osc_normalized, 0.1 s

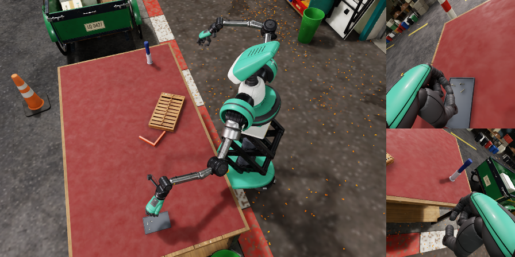R 540 -348 263, 0 0 -100, 97 26 0, 2, tips 18 34 106, 18 59 108, 6 43 74, -10 40 66, -21 39 59. L 271 822 91, 0 3 -100, -20 -98 -3, 0, tips 18 -38 106, 19 -52 108, 7 -43 71, -10 -41 63, -21 -40 57. Base. Camera -163 1129 1579, 27 -49 -83, -89 -46 -2

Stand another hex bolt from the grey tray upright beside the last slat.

[0.000, 0.000, 0.000, 0.000, 0.000, 0.000, 0.96, 0.000, 0.000, 0.000, 0.000, 0.000, 0.000, 0.000, 0.000, 0.000, 0.000, 0.000, 0.000, 0.000, 0.000, 0.000, 0.050, -0.130, -0.001, -0.006, 0.000, -0.105, 1.00, 0.000, 0.000, 0.000, 0.000, 0.000, 0.000, 0.000, 0.000, 0.000, 0.000, 0.000, 0.000, 0.000, 0.000, 0.000, 0.000, 0.000, 0.000]
